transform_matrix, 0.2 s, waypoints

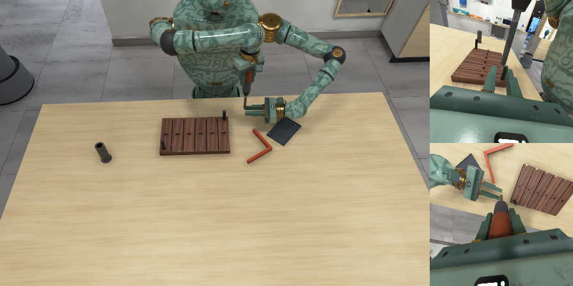R 439 116 300, 1 0 -100, 50 -87 0, 34. L 440 131 123, -8 -99 -9, -100 8 0, 20. Base. Camera 1361 -21 1190, -58 0 -82, 2 100 -1
right matrix: 0.865 0.501 0.006 0.439 0.501 -0.865 0.001 0.116 0.006 0.002 -1.000 0.300; gripper: 0.034
left matrix: -0.003 -0.996 -0.085 0.440 -0.085 0.085 -0.993 0.131 0.996 0.004 -0.085 0.123; gripper: 0.020
base: 0.000 0.000 0.000

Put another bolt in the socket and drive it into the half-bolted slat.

right matrix: 0.867 0.499 0.003 0.435 0.499 -0.867 0.004 0.085 0.005 -0.002 -1.000 0.302; gripper: 0.000
left matrix: -0.004 -0.997 -0.083 0.440 -0.086 0.083 -0.993 0.123 0.996 0.003 -0.086 0.126
base: 0.000 0.000 -0.001
